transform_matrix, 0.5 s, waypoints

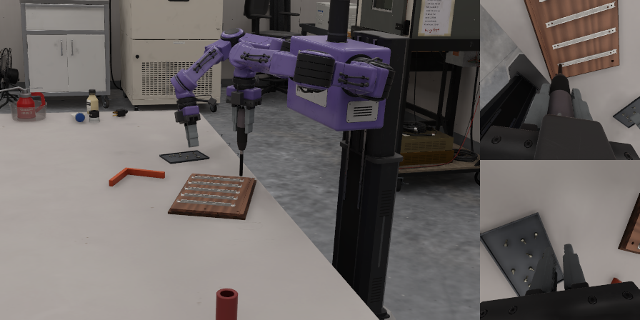R 427 -257 63, -6 33 -94, 3 95 33, 15. L 371 30 186, 0 0 -100, 57 -82 0, 32. Base. Camera 1130 1771 667, -38 -88 -29, -92 39 4
right matrix: -0.998 0.026 -0.063 0.427 0.004 0.945 0.327 -0.257 0.068 0.326 -0.943 0.063; gripper: 0.015
left matrix: 0.821 0.570 -0.005 0.371 0.570 -0.821 0.001 0.030 -0.003 -0.004 -1.000 0.186; gripper: 0.032
base: 0.000 0.000 0.000

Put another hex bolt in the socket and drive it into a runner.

right matrix: -0.940 -0.342 -0.002 0.419 -0.342 0.940 0.000 -0.294 0.001 0.000 -1.000 0.039; gripper: 0.012
left matrix: 0.821 0.571 -0.004 0.372 0.571 -0.821 0.001 0.030 -0.002 -0.003 -1.000 0.186; gripper: 0.022
